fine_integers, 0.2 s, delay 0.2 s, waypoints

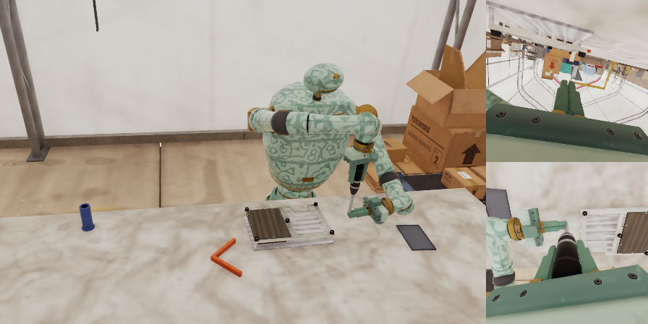R 549 24 266, 0 0 -100, 21 -98 0, 34. L 549 35 107, 3 -99 -15, 100 3 0, 1. Base. Camera 1696 -625 1013, -86 17 -49, 17 98 4
54927,2408,26649,-31234,-3245,31,3415,54935,3495,10694,12934,13344,-11176,127,0,0,0

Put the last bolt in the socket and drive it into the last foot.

54943,2449,26864,-31242,2972,57,0,54975,3534,10810,12928,13317,-11170,6,6,41,0
